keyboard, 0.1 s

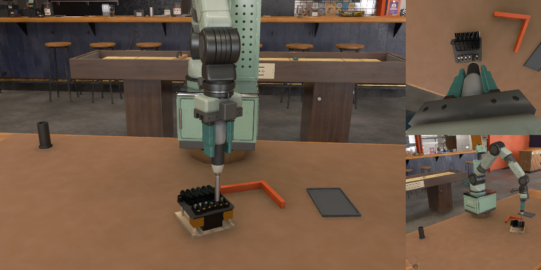R 32 309 822, 0 100 1, 85 0 53, 35. Camera 502, 0 32 95, 100 0 0

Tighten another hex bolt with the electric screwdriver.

> x35
